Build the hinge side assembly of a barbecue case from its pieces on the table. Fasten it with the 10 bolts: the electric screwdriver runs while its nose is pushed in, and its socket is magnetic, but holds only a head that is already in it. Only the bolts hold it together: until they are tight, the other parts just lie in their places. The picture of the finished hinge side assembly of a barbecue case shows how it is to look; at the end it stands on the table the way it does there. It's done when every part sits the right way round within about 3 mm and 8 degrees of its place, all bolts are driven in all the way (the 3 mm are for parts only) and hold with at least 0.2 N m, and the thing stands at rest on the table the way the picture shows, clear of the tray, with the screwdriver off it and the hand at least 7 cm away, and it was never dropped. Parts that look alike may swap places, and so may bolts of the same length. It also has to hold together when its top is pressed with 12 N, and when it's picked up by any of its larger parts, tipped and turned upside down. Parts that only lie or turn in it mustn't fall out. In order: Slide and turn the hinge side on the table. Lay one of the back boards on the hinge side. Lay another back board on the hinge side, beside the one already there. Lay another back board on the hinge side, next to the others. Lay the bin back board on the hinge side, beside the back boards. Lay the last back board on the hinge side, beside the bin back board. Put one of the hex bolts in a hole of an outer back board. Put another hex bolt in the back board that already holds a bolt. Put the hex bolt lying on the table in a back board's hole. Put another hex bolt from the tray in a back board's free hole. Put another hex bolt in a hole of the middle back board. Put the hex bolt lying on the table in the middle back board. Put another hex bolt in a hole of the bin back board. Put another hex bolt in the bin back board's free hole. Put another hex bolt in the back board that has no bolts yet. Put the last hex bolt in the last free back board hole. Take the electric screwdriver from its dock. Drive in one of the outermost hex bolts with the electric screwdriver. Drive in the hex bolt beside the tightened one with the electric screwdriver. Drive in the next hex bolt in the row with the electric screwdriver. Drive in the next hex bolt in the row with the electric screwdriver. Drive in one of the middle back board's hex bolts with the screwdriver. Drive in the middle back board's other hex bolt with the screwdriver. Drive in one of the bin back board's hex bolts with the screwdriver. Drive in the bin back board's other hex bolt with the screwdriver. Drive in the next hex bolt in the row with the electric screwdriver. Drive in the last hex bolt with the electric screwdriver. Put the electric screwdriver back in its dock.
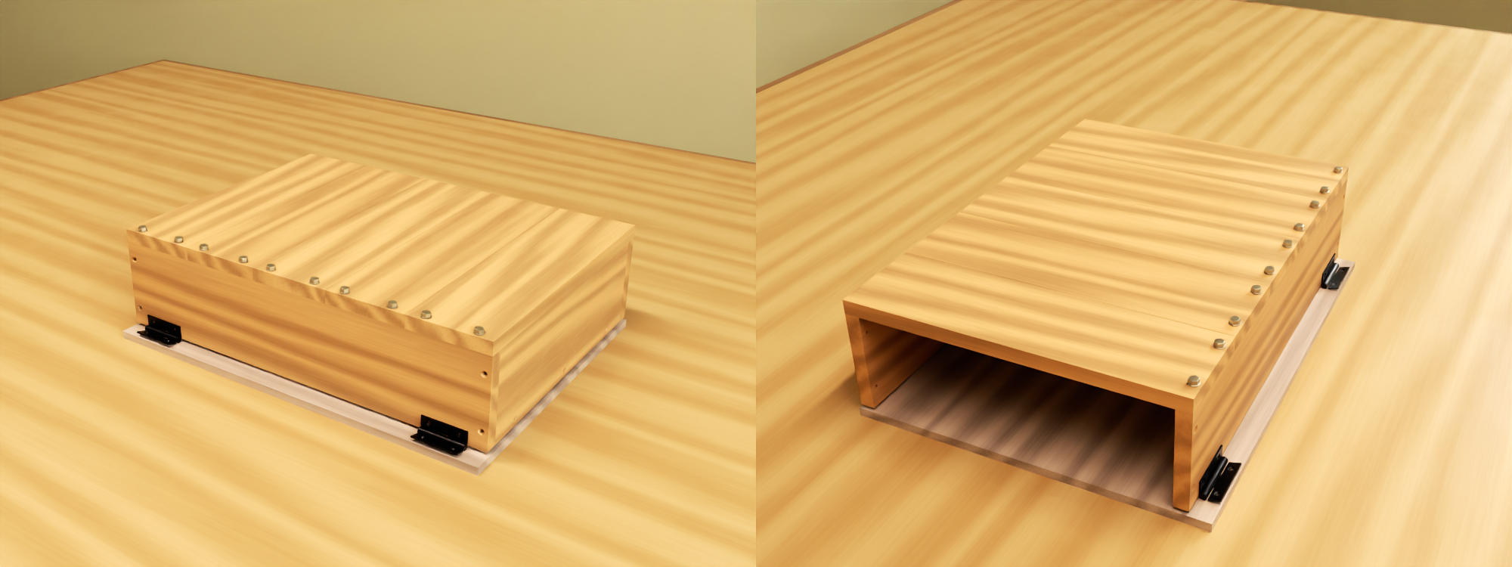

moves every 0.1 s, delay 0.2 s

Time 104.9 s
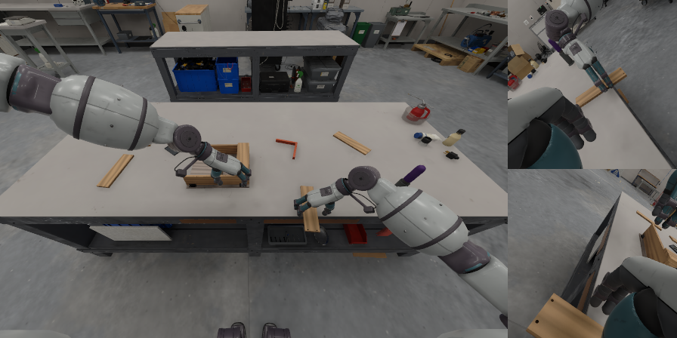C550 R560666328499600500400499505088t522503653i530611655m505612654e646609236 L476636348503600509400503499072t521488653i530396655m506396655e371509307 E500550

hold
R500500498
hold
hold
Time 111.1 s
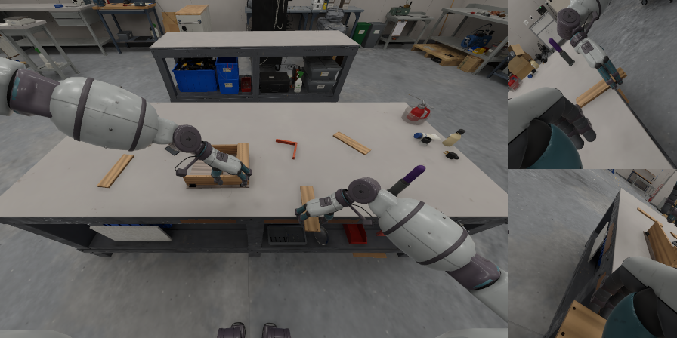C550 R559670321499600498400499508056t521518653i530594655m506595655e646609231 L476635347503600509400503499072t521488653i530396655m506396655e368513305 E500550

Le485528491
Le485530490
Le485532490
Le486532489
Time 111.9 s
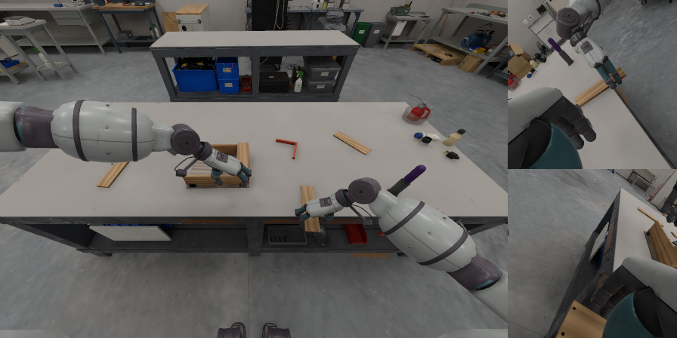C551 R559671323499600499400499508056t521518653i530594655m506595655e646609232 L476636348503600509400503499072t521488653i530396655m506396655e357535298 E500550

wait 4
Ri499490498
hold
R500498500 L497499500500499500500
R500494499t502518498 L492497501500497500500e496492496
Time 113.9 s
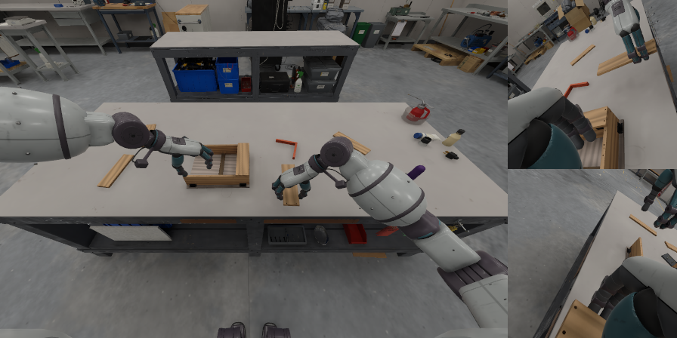C551 R530642341506600498400506505056t522518653i529594655m506595655e627616267 L438621355501600506415504448072t521488653i530396655m506396655e341517272 E500550

R454484530500499497500 L461485509499484500500e487504472
R453487530500499496500e453501547 L462486509499484501500
R453490530501499496500 L462486509499484500500
R453494529501498497500 L461486508499484500500
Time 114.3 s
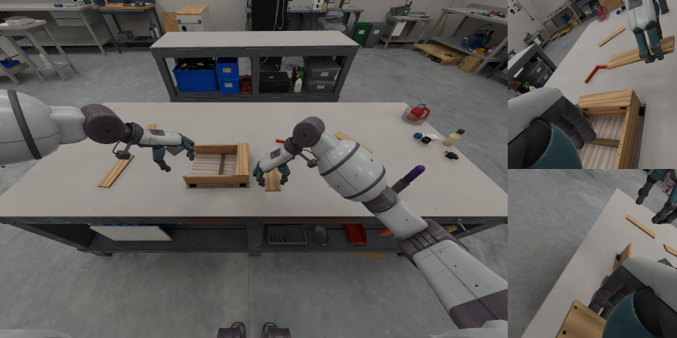C551 R512635353511599498401511503056t522518653i529594655m506595655e609617286 L422615359500600504428503430072t521488653i530396655m506396655e335518260 E500550

R453496530501498497500 L461483508499484500500
R453501529501499497500 L462485507499485500500
R453506529501499497500 L462486508499485500500
R453509529501499497500 L461485509499484500500
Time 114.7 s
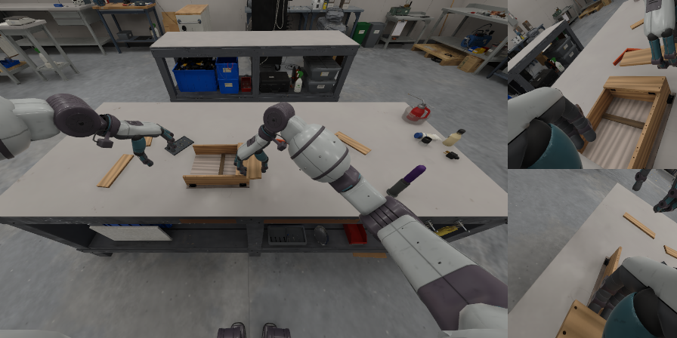C550 R492634364516599498401516500056t522518653i529594655m506595655e589614302 L407609362500600502446502416072t521488653i530396655m506396655e331521249 E500550

R455513528501498497500 L462485508499484500500
R458516527501498497500 L463486507499485500500
R466516522502499498500 L469488506499488501500
R475513516502500499500 L478491505499491501500
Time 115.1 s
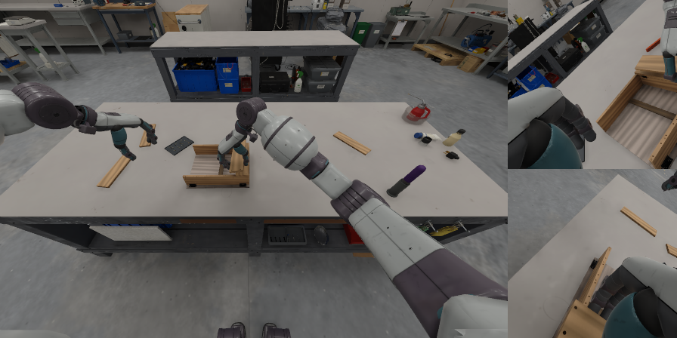C551 R474638376521598498402521498056t522518653i529594655m506595655e570609311 L391603365501600501465501406072t521488653i530396655m506396655e329524242 E500550

R487509509 L488495503500495501500
R496504504501500500500 L496497501
L500499500
L501499500500500500500
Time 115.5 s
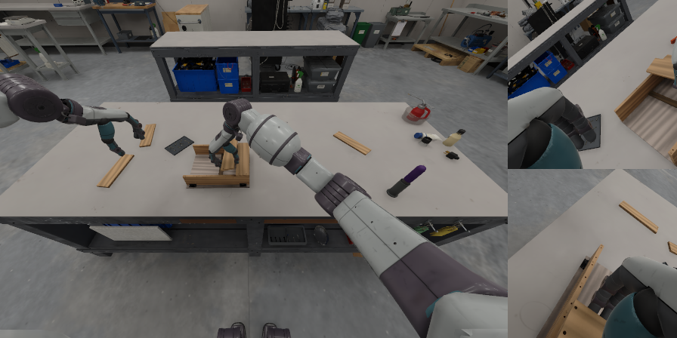C551 R467642380523597499403522498056t521518653i529594655m506595655e562608314 L385601366500600500474500403072t521488653i530396655m506396655e329524240 E500550

hold
hold
hold
Rt500517498
hold
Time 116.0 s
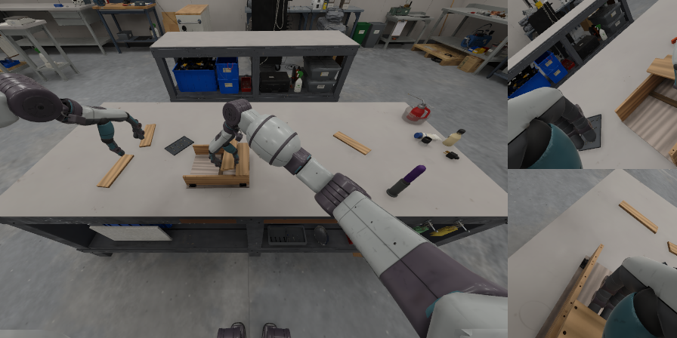C551 R467642380522597499403522498056t521518653i529594655m506595655e562608314 L385601366500600500474500403072t521488653i530396655m506396655e329524240 E500550

hold
Rt500518498
hold
hold
R500500500t501518498
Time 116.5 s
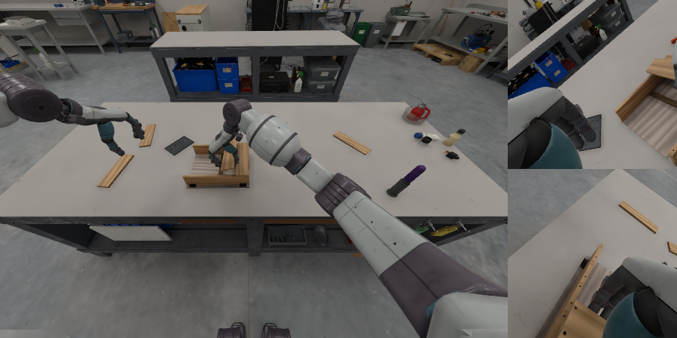C551 R467642380522597499403522498056t521518653i529594655m506595655e562608314 L385600366500600500474500403072t521488653i530396655m506396655e329524240 E500550

R499503499502499500500
R499508498503498500500
R499513498504498501500
R499515498505499501500
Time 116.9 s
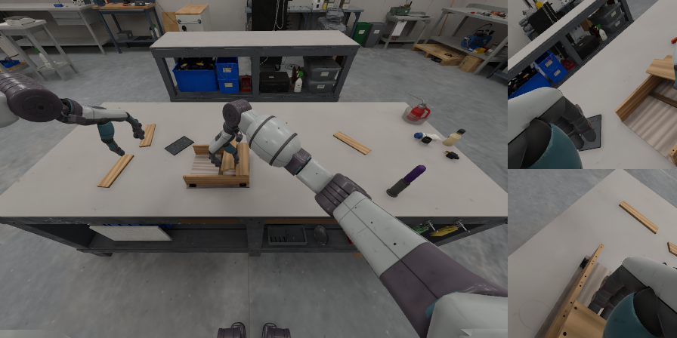C551 R467644380522598502403522497056t521518653i529594655m506595655e563609313 L385601366500600500474500404072t521488653i530396655m506396655e329524240 E500550

R499513498
R500508499502499500500
R500504501t502518498
hold
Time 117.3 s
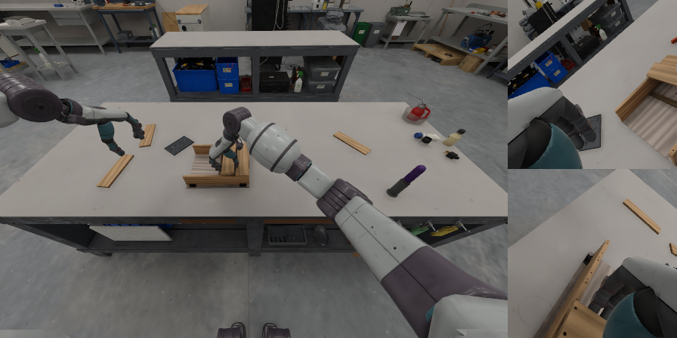C551 R466648380521598506402522497056t521518653i529594655m506595655e564611311 L385600366500600500474500403072t521488653i530396655m506396655e328524240 E500550

hold
hold
hold
hold
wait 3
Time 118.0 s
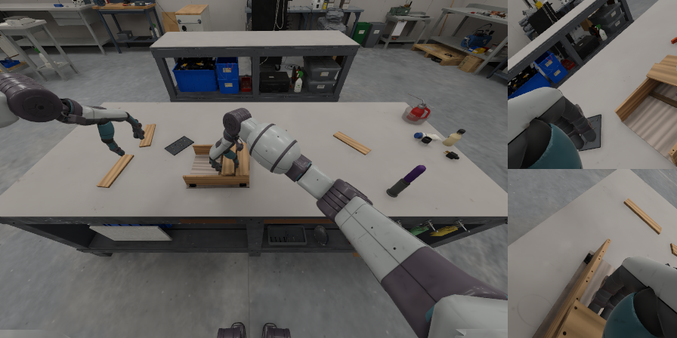C551 R467649380521598506402522497056t521518653i529594655m506595655e564611311 L385601366500600500474500404072t521488653i530396655m506396655e329524240 E500550

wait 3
R500500499
R501501499500501500500
hold
R501502500
R500502500
R500503500
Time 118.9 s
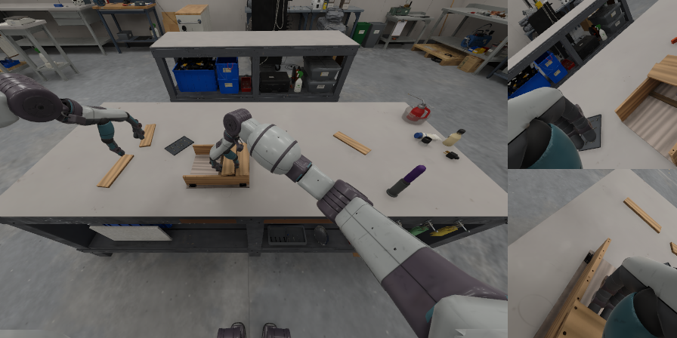C551 R467649380521598506402521497056t521518653i529594655m506595655e564612311 L385600366500600500474500404072t521488653i530396655m506396655e329524240 E500550

R499503500
R500500500
hold
hold
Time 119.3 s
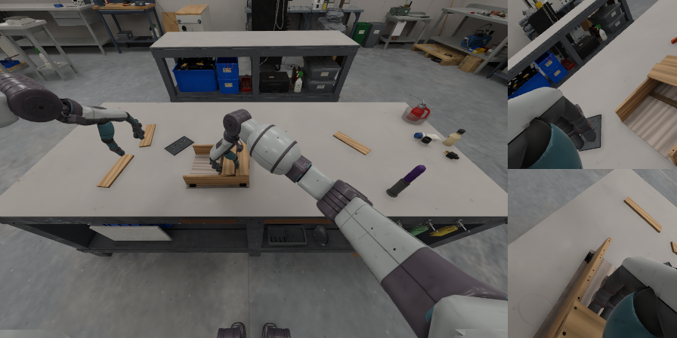C550 R467650380522597506402522497056t521517653i529594655m506594655e564612311 L385600366500600500474500404072t521488653i530396655m506396655e329524240 E500550

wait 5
Ri501490499
Rt501518498
hold
Ri500490498
Rt500510499i500494499m500496499
Rt500501500i500499500m500499500
Rt500499500i500501500m500501500
hold
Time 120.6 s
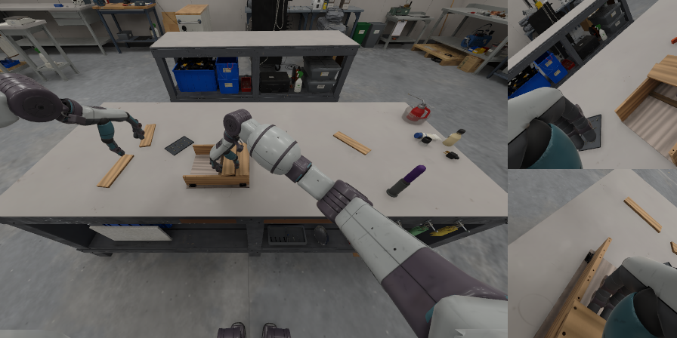C551 R467650380521597506402522497059t521515653i530595655m506595655e564612310 L385601366500600500474500404072t521488653i530396655m506396655e329524240 E500550

Rt500499500i500501500m500501500
Ri500501500m500501500
Rt500496500i500505500m500505500
Rt500497500i500506500m500506500
Rt500499500
Rt500502500m500502500
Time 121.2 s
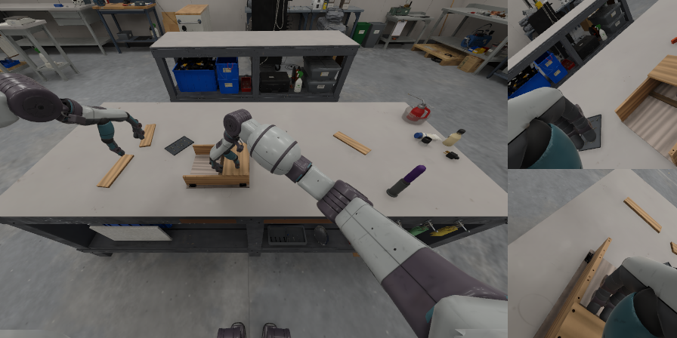C551 R467650380521598506402521497064t521513653i530598655m506599655e564612310 L385600366500600500474500403072t521488653i530396655m506396655e329524240 E500550

hold
Ri499500500
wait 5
R501500500
R503500500
R504500500
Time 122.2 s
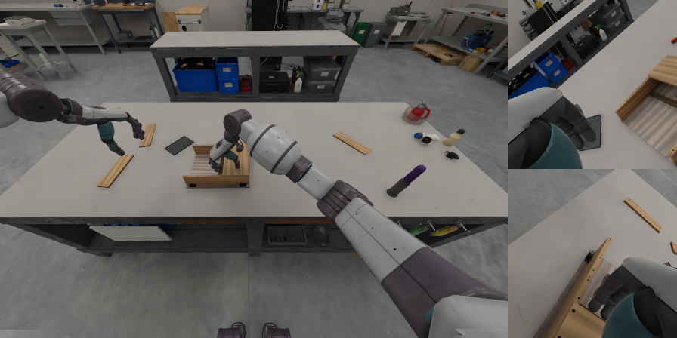C551 R467650380521598506402522497067t521515653i530601655m506602655e564612310 L385600366500600500474500403072t521488653i530396655m506396655e329524240 E500550

R504499500
R503499500
R503499500
R501500500
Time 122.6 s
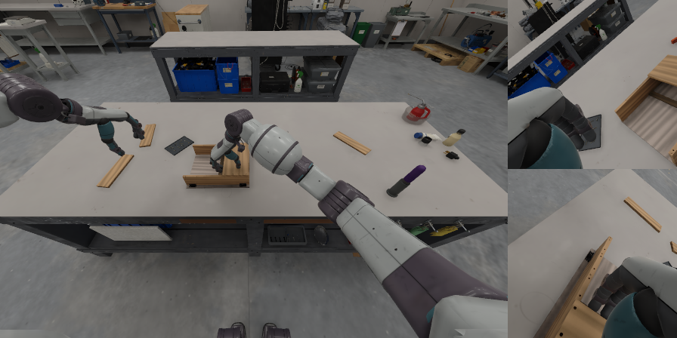C551 R468650380521598506402521497067t521515653i530601655m506602655e566612310 L385600366500600500474500404072t521488653i530396655m506396655e328524240 E500550

hold
R498499500m500499499
R497495500
R496489500
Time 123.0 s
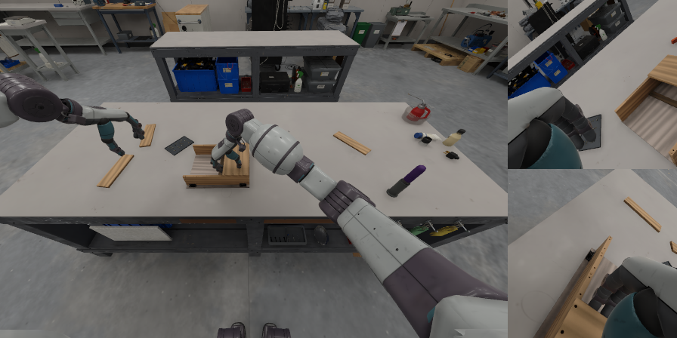C551 R469650380521598506402521497067t521515653i530602655m506602655e566612310 L385601366500600500474500403072t521488653i530396655m506396655e329524240 E500550

R496482500
R496475500
R497474500
R499483500
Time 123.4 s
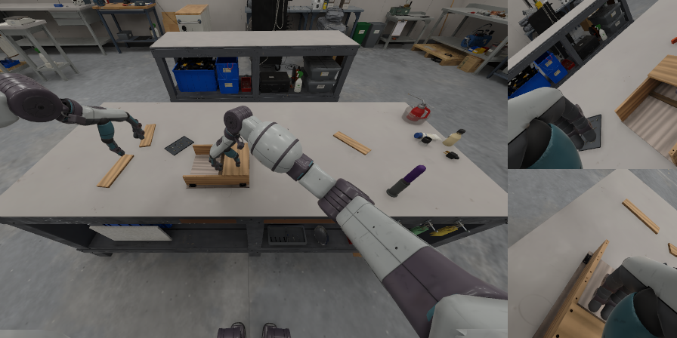C551 R467644380521598506402521497066t521515653i530602655m506601654e565610312 L385600366500600500474500403072t521488653i530396655m506396655e329524240 E500550

hold
hold
hold
hold
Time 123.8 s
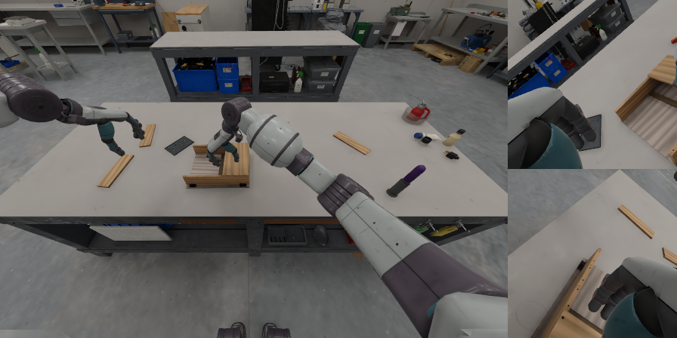C551 R467639380521598506402521497066t521515653i530602655m506601654e564608313 L385601366500600500474500403072t521488653i530396655m506396655e329524240 E500550

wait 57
R500496500
R500491500
R500487500
R500488500
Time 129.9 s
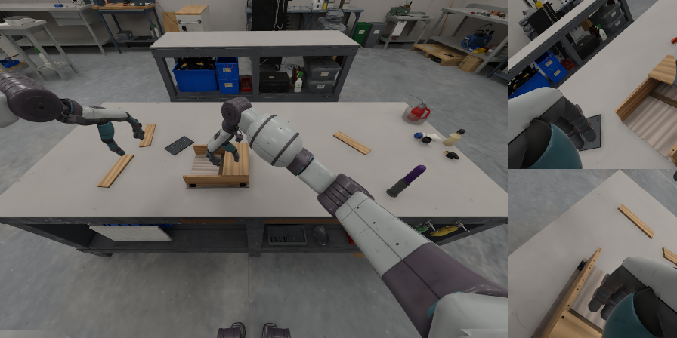C551 R467637380521597506402522497066t521515653i530602655m506601654e564608314 L385600366500600500474500403072t521488653i530396655m506396655e329524240 E500550

R500492500
R500496500
hold
hold
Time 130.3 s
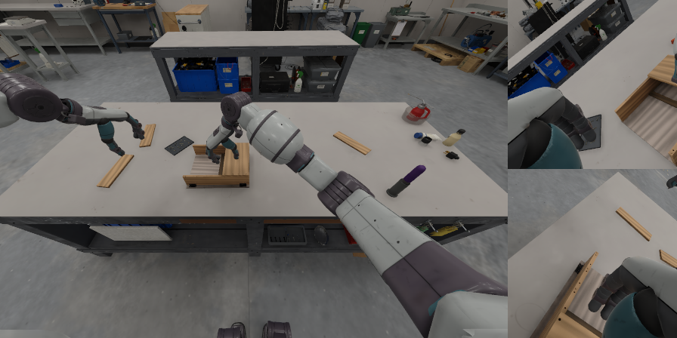C551 R467634379521598506402522497066t521515653i530602655m506601654e564607315 L385601366500600500474500403072t521488653i530396655m506396655e329524240 E500550

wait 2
B500501500
B500505500
B500511500
B500517500
B500523500
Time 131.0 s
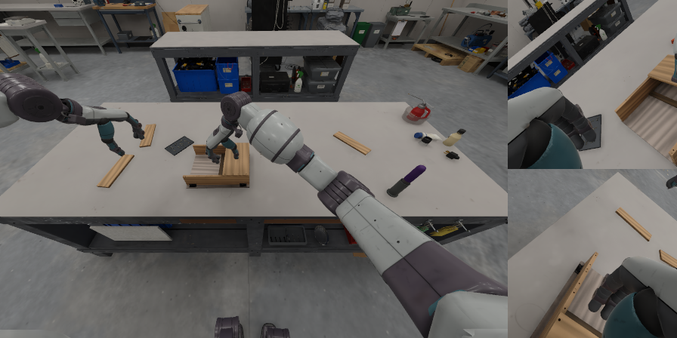C551 R467634380521598506402521497066t521515653i530602655m506601654e563606315 L385600366500600500474500403072t521488653i530396655m506396655e327524240 E500550

B500527500
B500531500
B501534501
B501537501
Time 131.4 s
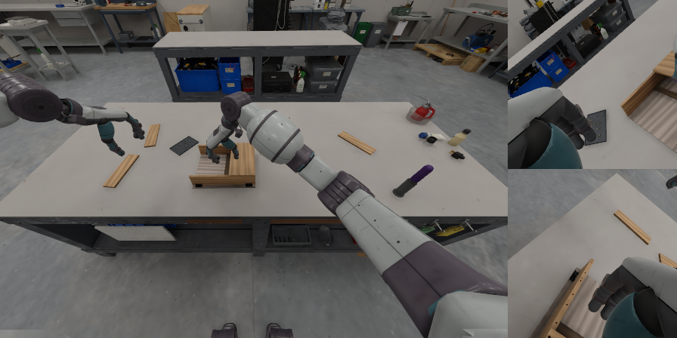C551 R467634379521598506402521497066t521515653i530602655m506601654e563606315 L385601366500600500474500403072t521488653i530396655m506396655e327524240 E500550

B500538500
B500539500
B500538500
B500537500
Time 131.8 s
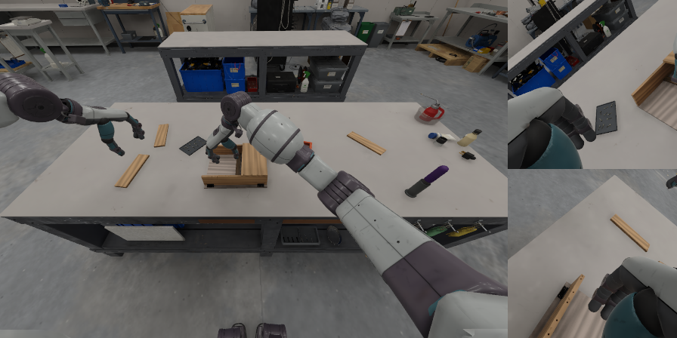C551 R467634379521598506402522497066t521515653i530602655m506601654e562606314 L385601366500600500474500403072t521488653i530396655m506396655e327524240 E500550

B500535500
B501533500
B501529501
B500525500
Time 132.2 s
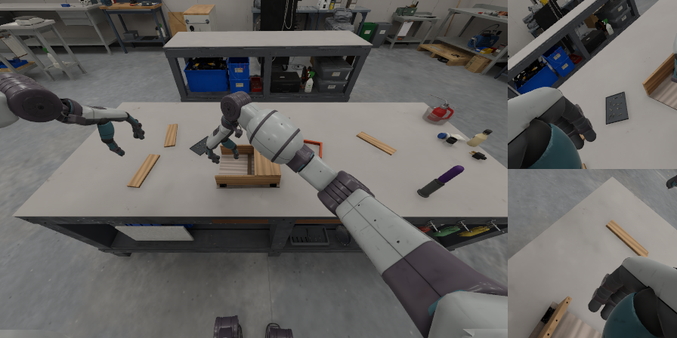C550 R467634380521597506402522497066t521515653i530602655m506601654e563606315 L385601366500600500474500403072t521488653i530396655m506396655e327524240 E500550

B500520500
B500514500
B500508500
hold
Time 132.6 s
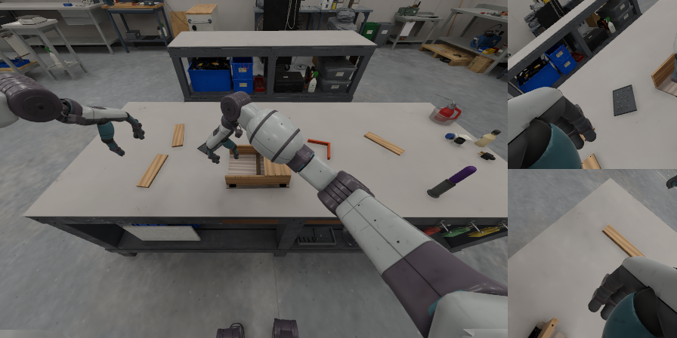C551 R467634379522597506402522497066t521515653i530602655m506601654e564606315 L385601366500600500474500403072t521488653i530396655m506396655e329524240 E500550

hold
hold
R500500500
hold
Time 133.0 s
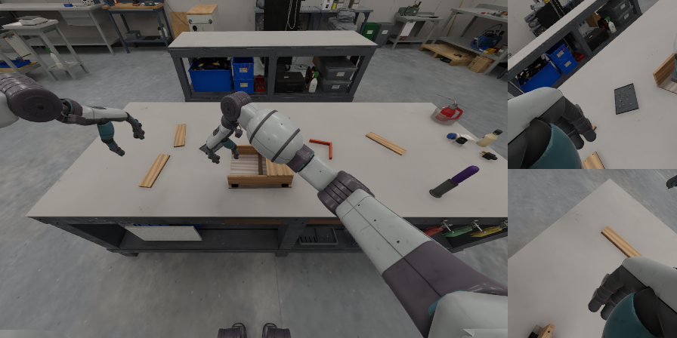C551 R467634379521597506402522497066t521515653i530602655m506601654e564606315 L385600366500600500474500404072t521488653i530396655m506396655e328524240 E500550

hold
hold
hold
hold
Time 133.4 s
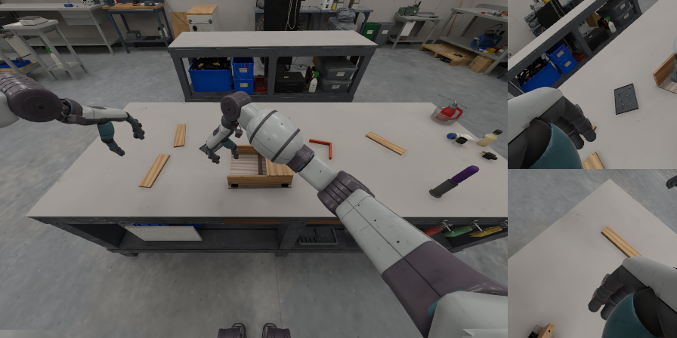C551 R467634380521597506402522497066t521515653i530602655m506601654e564606315 L385601366500600500474500404072t521488653i530396655m506396655e329524240 E500550

hold
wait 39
L499500500
L497499499
L495499498500499500500
